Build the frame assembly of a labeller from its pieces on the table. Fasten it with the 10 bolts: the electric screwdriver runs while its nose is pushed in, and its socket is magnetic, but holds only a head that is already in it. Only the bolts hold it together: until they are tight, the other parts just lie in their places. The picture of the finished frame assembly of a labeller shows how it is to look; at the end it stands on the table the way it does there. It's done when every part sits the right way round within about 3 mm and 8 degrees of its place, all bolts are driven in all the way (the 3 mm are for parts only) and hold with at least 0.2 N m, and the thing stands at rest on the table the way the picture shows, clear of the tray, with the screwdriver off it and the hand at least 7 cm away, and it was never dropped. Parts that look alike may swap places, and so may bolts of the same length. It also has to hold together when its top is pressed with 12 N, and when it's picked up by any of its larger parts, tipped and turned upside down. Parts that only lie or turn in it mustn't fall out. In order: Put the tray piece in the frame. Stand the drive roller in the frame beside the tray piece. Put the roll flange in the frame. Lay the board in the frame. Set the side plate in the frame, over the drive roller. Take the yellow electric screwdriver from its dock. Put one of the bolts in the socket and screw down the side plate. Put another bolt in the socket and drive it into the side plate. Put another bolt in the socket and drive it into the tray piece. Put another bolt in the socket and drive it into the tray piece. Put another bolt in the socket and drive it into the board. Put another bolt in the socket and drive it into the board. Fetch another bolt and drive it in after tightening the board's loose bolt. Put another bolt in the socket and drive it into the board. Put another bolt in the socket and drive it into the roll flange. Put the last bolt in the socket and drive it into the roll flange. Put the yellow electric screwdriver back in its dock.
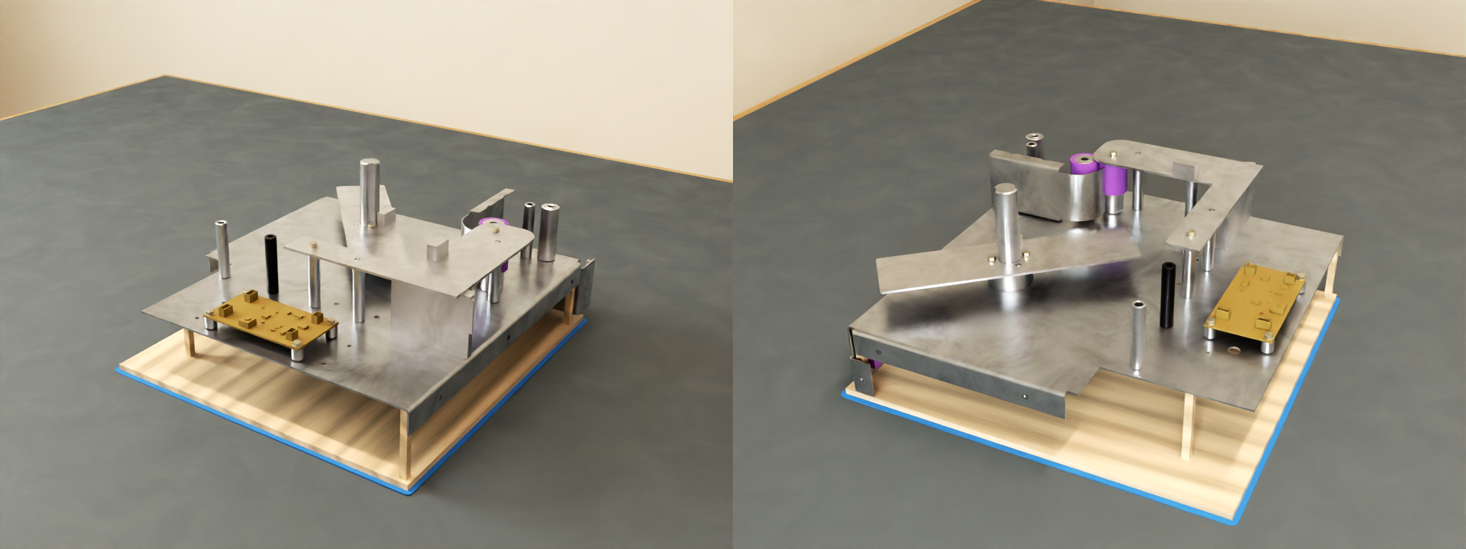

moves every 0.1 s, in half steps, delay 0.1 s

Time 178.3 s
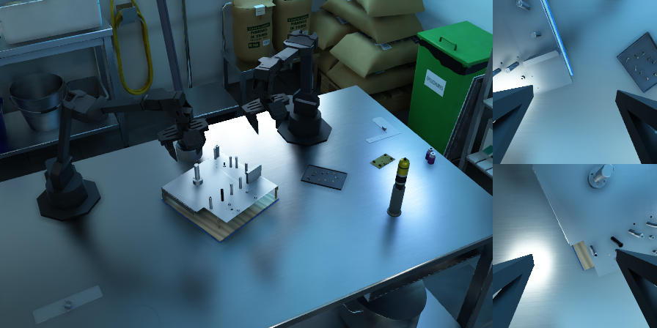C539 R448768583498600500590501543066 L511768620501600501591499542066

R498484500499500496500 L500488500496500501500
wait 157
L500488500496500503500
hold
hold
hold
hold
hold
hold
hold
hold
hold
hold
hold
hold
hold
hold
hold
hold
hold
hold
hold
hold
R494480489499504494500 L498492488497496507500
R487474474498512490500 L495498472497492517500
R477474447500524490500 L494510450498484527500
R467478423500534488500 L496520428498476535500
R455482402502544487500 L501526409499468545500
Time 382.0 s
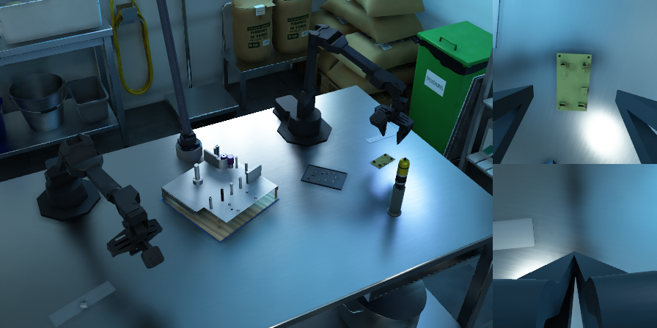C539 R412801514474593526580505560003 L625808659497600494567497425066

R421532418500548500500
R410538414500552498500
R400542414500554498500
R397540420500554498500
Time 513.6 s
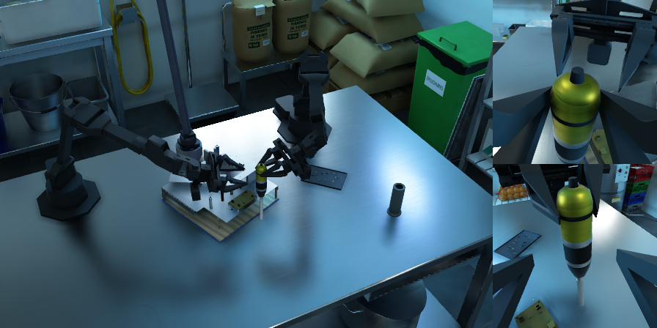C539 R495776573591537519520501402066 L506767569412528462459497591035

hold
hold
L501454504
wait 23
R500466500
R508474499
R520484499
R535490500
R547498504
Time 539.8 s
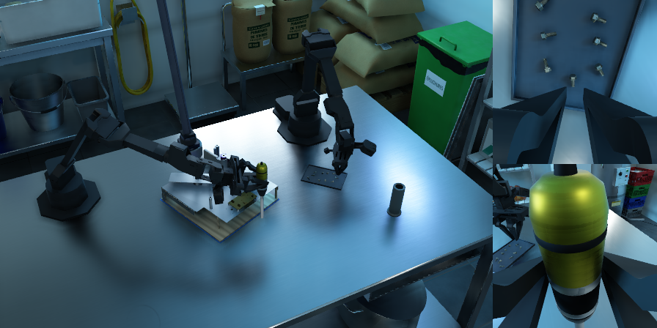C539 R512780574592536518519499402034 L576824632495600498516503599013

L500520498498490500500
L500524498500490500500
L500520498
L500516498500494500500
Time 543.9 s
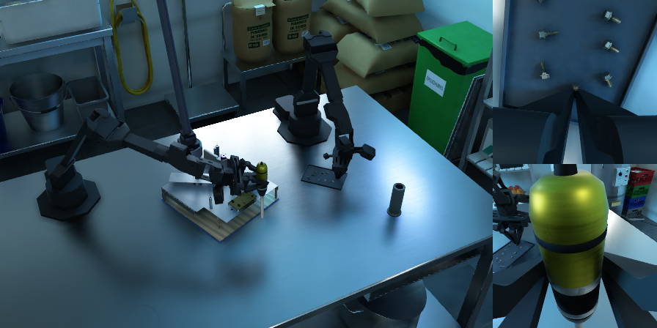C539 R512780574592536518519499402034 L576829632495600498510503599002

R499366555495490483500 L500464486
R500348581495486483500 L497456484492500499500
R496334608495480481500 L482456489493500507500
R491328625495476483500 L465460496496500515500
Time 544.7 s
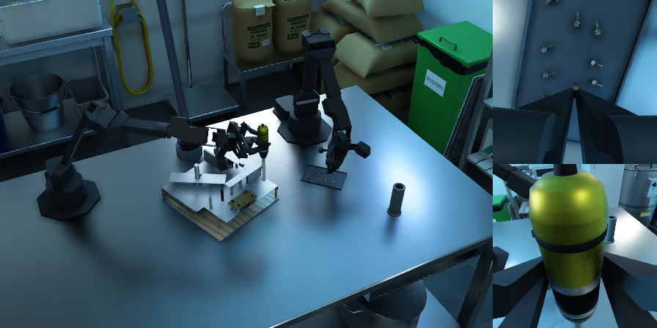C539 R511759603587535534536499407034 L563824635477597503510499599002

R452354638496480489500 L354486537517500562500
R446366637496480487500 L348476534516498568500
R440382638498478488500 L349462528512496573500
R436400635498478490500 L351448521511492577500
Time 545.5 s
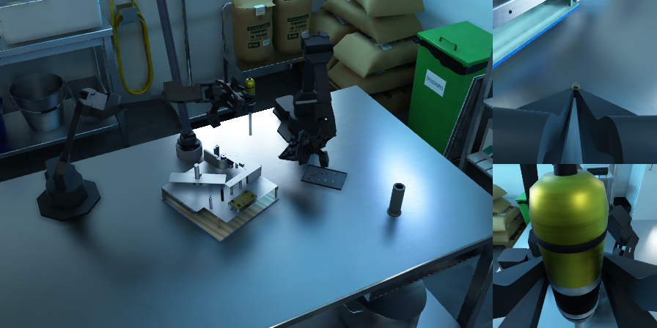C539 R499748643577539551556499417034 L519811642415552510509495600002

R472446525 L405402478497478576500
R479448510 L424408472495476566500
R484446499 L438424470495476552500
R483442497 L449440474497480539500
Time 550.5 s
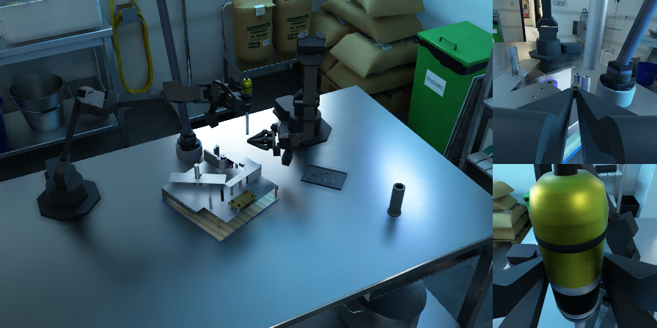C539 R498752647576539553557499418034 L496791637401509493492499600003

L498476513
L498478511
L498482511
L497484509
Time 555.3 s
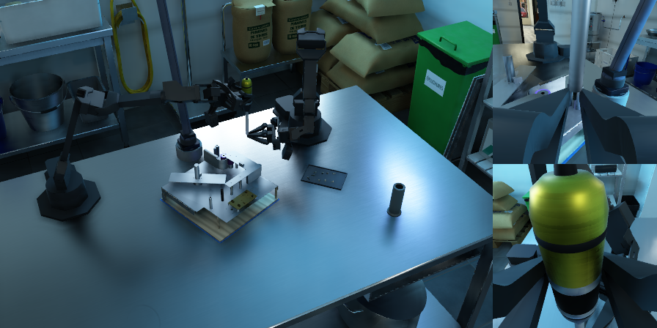C539 R498751647576539553557500418034 L496787640401509494494500600012

L508506501500500500500
L512508500
L514506502
L513504502
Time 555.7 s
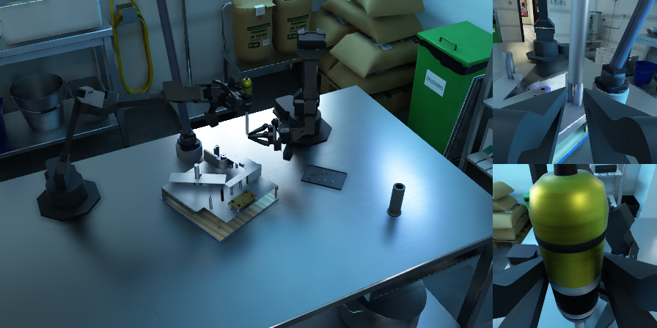C539 R498751647576539553557500418034 L498788640401510494494499600013

L510500500
L506496499
L502492498496500501500
L500490498
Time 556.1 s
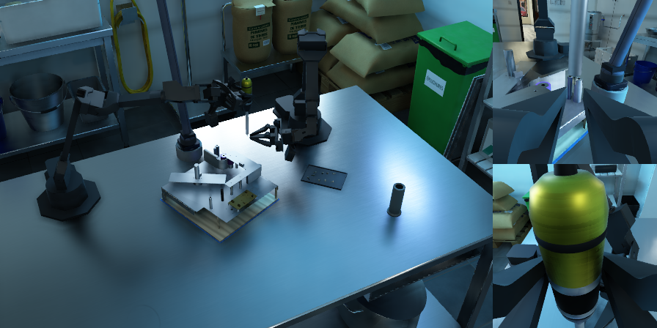C539 R498751647576539553557500418034 L499789640401510494494499600013

hold
hold
hold
hold
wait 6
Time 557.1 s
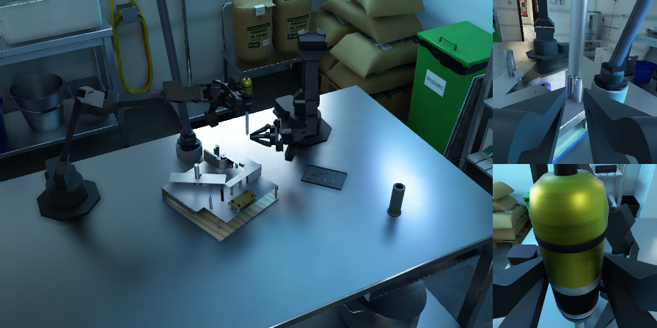C539 R498751647576539553557500418034 L499789640401510494494499600013

hold
hold
hold
hold
hold
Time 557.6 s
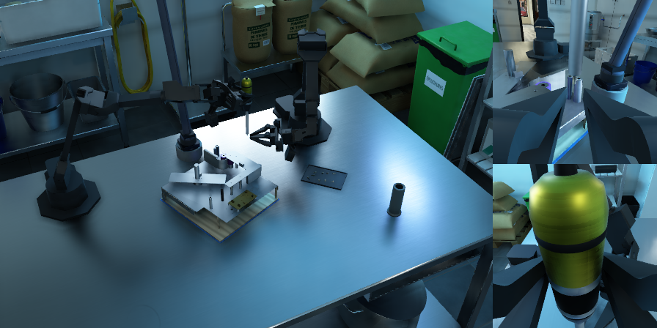C539 R498751647576539553557500418034 L499789640401510494494499600013

hold
hold
hold
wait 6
L502490498
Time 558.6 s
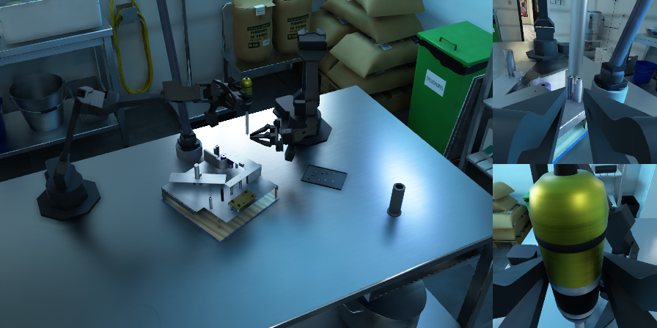C539 R498751647576539553557500418034 L499789640401510494494499600013

R496450499 L510492496
R498454500501500492500 L518492497
R498450500 L530492495492502499500
R498450498 L538494498487504496500
R499454494 L542496499474508490500
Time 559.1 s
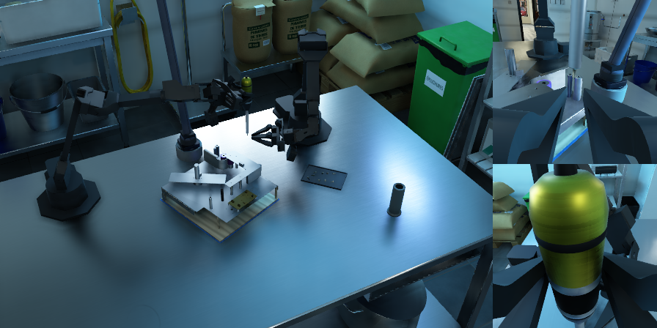C539 R498750647576539553557499418034 L501789640401510494494500600013

R496452487501502494500 L543500503463512484500
R489446469503502493500 L541506503451518476500
R479440449503504491500 L537514504442522469500
R477442423 L537522504431530465500
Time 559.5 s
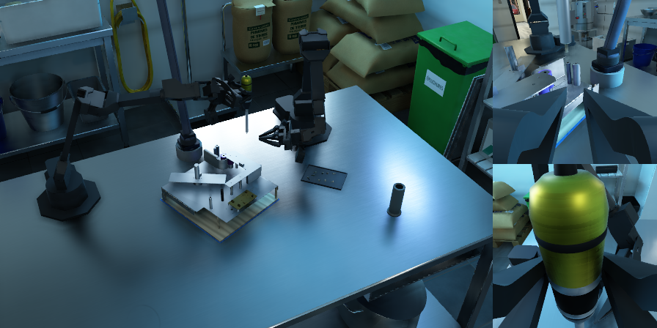C539 R498749645575540553558500418034 L508791641402518499502518598013

R471446401500504490500 L537530502424536460500
R466448382503504491500 L542532499422540458500
R460454371 L546532496422544458500
R453456366505504491500 L554530493422548460500
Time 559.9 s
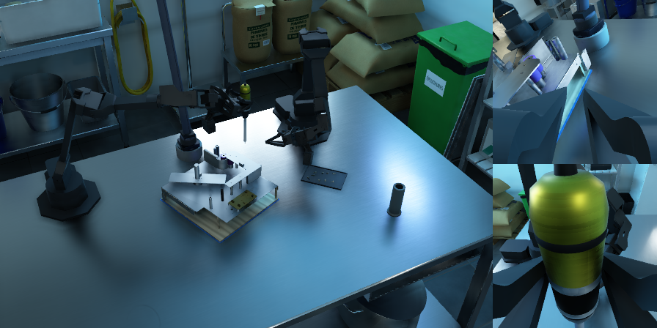C539 R496751630575541551556500417034 L514797642408539507528551581013

R447456369 L559528490424550460500
R445456380 L564526485426552460500
R443458394504502487500 L568528482428554459500
R449462417504502485500 L571534478432558461500
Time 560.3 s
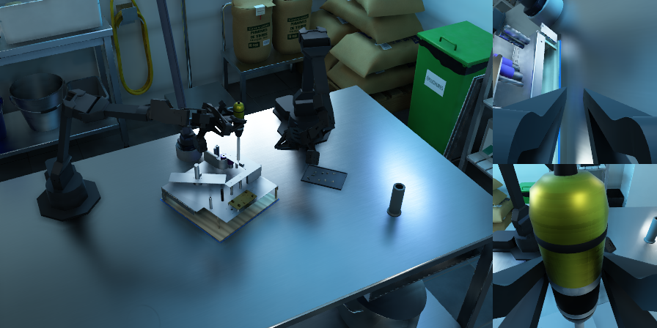C539 R490754609576541550555501417034 L522804642422561511559568544013

R455464441503502483500 L577540475437560462500
R466464467 L580542470441562461500
R476464488 L584544468443566463500
R484462503 L584542468447568462500
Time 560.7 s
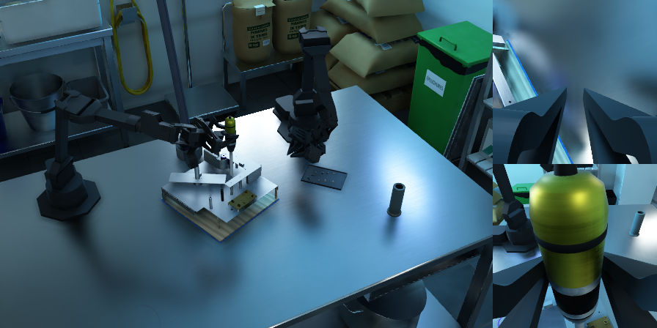C539 R485757598578539550554500416034 L534811639440579511579561496013

R490462510 L585538465449572462500
R491458510 L587534463453574463500
R493456507500500490500 L589528461455576463500
R493452507 L588522459459576462500
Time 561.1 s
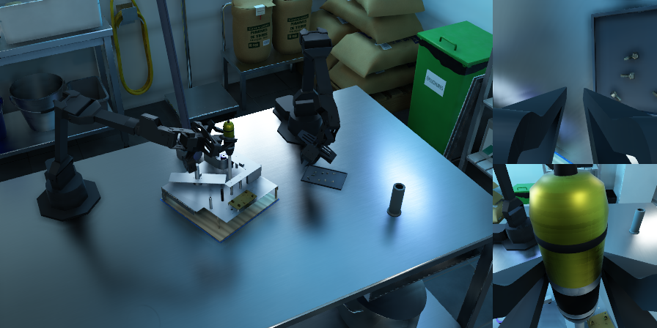C539 R485759598577538550554500416034 L547818635461592509577538448013

L586518459463578464500
L582512458468578465500
L576508459472576466500
L565504463477564471500
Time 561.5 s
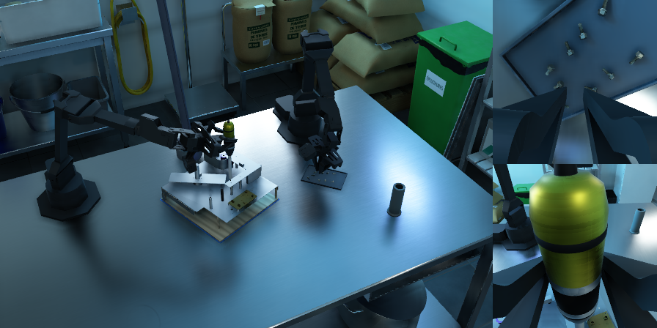C539 R485759598577538551555501416034 L559822630481598503550512414013

L552500469482552477500
L532496476487532486500
L519494483492516491500
hold
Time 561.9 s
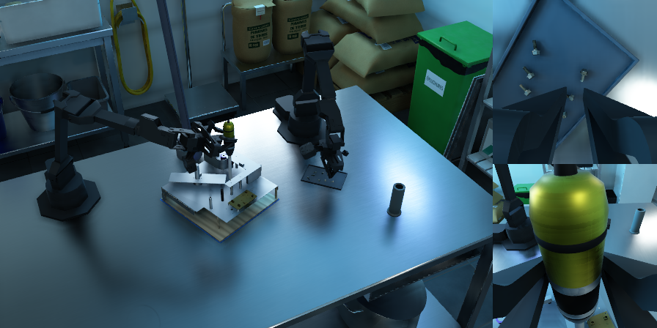C539 R485759598577538551555501416034 L566824627493600499525501403013

L506492489
hold
hold
L504492487496502499500
L508492486495504497500
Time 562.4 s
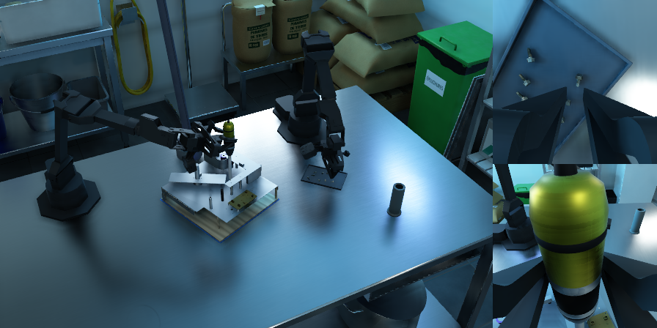C539 R485759598577538551555501416034 L567824627494600499524500403013

L506490487
L504488489
L501488492494500499500
hold
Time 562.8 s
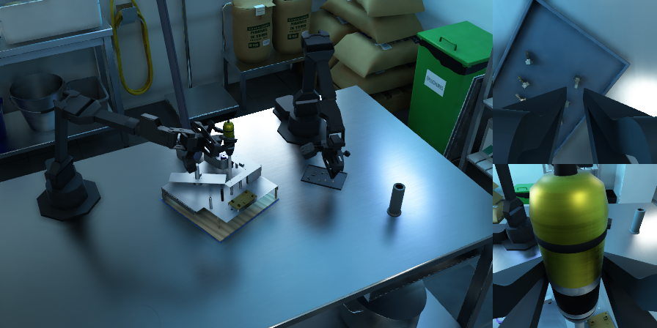C539 R485759598577538551555501416034 L567824627495600499523500403013

hold
hold
hold
hold
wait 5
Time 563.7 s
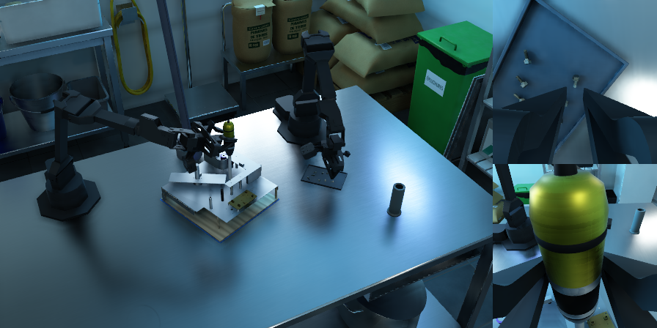C539 R485759598577538551555501416034 L567824627494600498523500403013

hold
hold
hold
hold
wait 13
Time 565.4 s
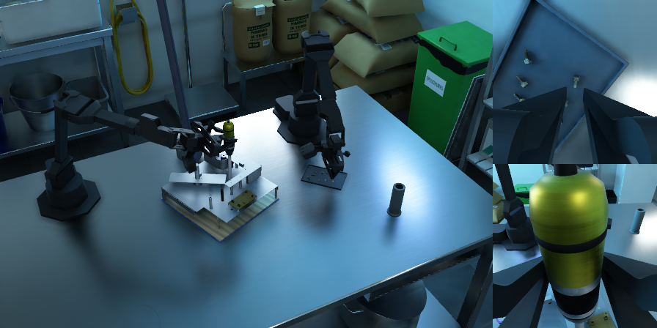C539 R485759598577538551555501416034 L567824627494600498523500403013

hold
hold
hold
hold
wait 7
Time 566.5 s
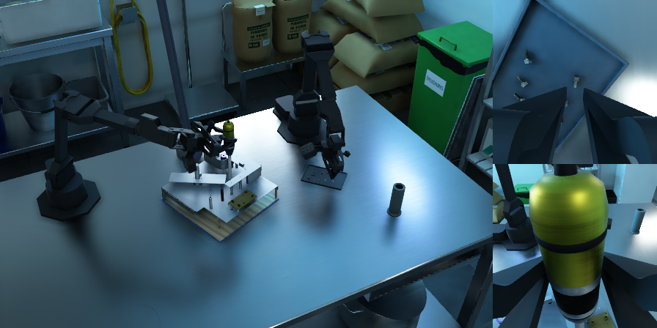C539 R485759598577538551555501416034 L567824627494600498523500403013

hold
hold
hold
hold
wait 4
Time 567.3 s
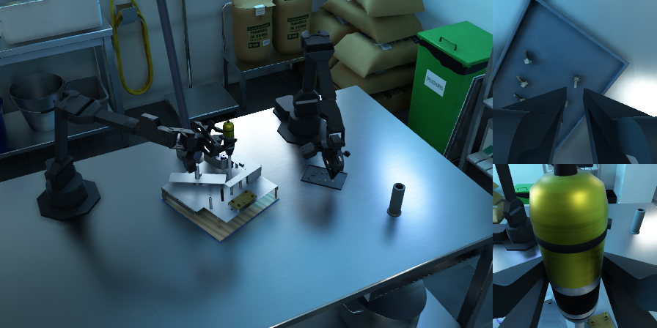C539 R485759598577538551555501416034 L567824627494600498523499403013

hold
hold
hold
hold
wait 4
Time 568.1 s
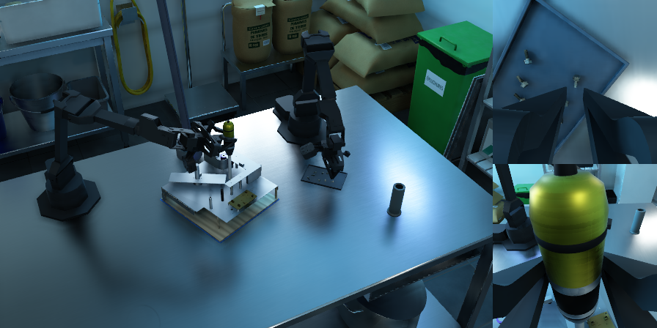C539 R485759598577538551555501416034 L567824627494600498523499403013

hold
hold
hold
hold
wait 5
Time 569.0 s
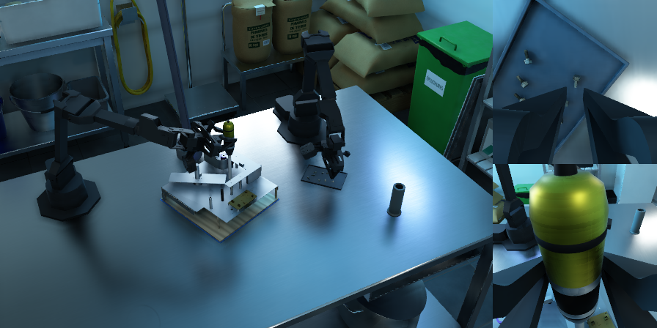C539 R485759598577538551555500416034 L567824627494600498523499403013

hold
hold
hold
hold
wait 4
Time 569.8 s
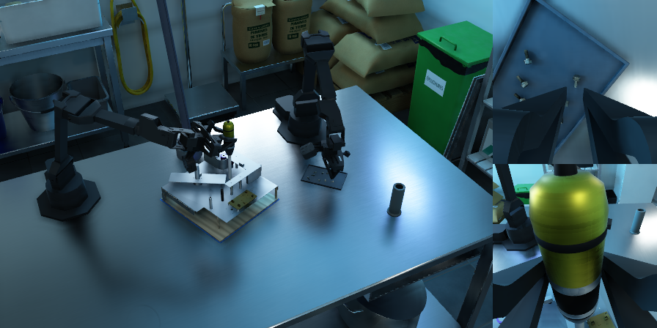C539 R485759598577538551555500416034 L567824627494600498523499403013

hold
hold
hold
hold
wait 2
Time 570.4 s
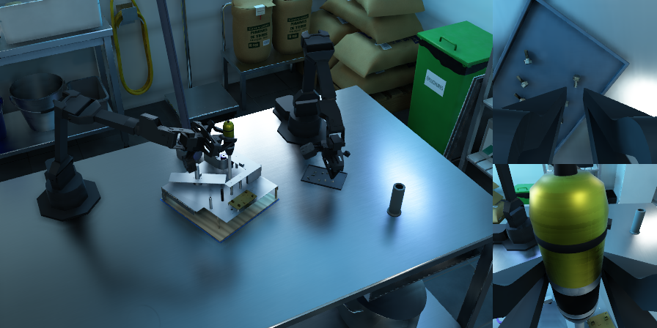C539 R485759598577538551555500416034 L567824627494600498523499403013

hold
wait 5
R495458505 L501490494496502501500
R499472504501500494500 L501500496498504500500
R503484504 L502512498498508500500
